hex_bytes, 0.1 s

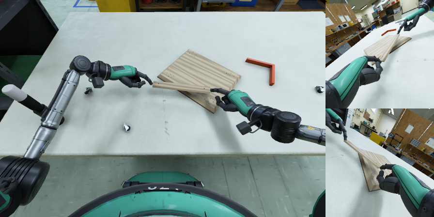R 224 470 281, -26 92 28, -20 -34 92, 0, tips 32 78 94, 28 116 119, 5 41 64, -10 38 58, -22 37 55. L -102 462 362, 34 94 -9, -79 23 -57, 0, tips 32 -78 94, 30 -103 123, 5 -40 64, -10 -37 59, -22 -37 54. Base. Head 0 52. Camera 504, 0 87 50, 100 0 0

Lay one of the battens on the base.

7478557E581B85F7BAFFF80080080080D7F580480080080080080080080080080089D7D58288187F57C5FFF8008008008017EF7FA800800800800800800800800800800800800800800
